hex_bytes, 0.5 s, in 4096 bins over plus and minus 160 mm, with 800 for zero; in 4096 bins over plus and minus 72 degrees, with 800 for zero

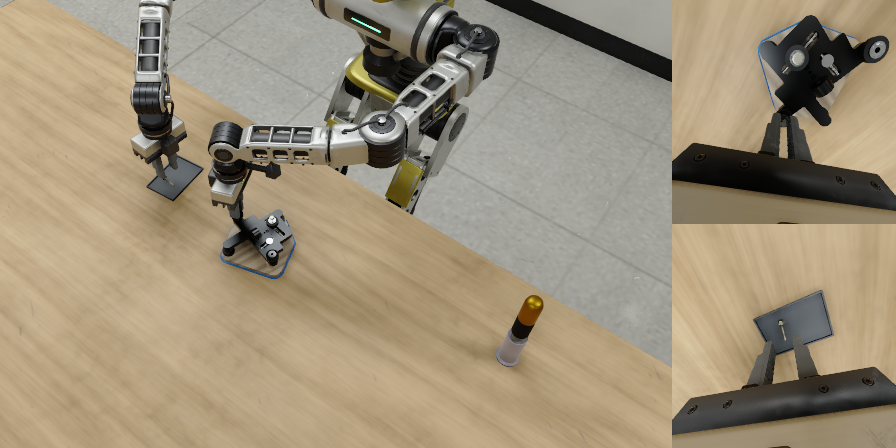R -353 1171 1020, 0 100 -1, 65 1 76, 26. L -183 1146 887, -1 100 2, -27 1 -96, 11. Base. Camera 1228, 2 80 60, 100 -2 0

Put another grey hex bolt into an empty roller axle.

800800800800800800C3D7FA7FF802809813E79FFF800800800
